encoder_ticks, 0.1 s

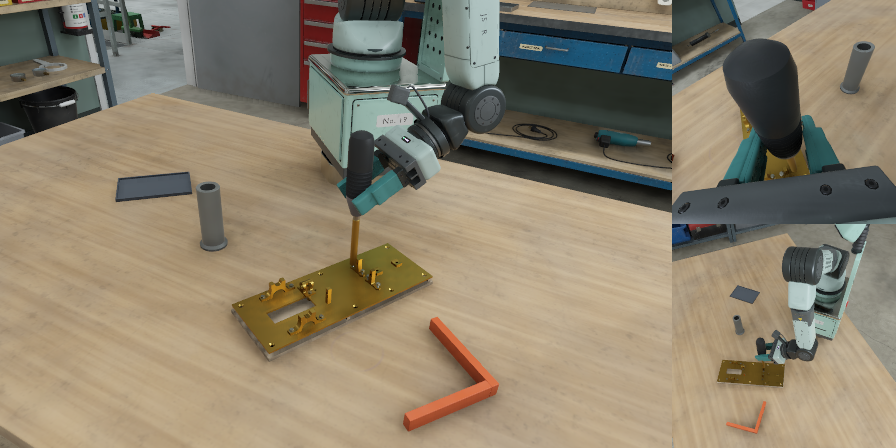R joints -82 51 14 125 -92 68 -7, 159 359 152, 84 9 -53, 12 -99 2, 41. Camera 400 960 506, -28 -80 -53, -95 31 4
1110,2623,2203,3475,997,2823,1964,41

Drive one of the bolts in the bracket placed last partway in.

1109,2628,2202,3472,996,2822,1963,1
